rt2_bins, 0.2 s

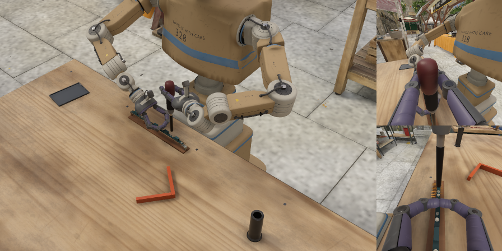R 373 93 56, 0 86 -50, 100 0 0, 0, tips 0 -6 130, 0 5 130. L 348 122 249, -41 -90 -14, -91 41 2, 13, tips 0 -7 150, 0 -37 157. Base. Camera 1220 992 1178, -55 -50 -67, -67 74 -1

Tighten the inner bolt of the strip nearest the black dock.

0 128 128 128 128 128 128 255 128 128 128 128 128 128 128 128 126 126 128 126 255 128 128 128 128 128 128 128 128 128
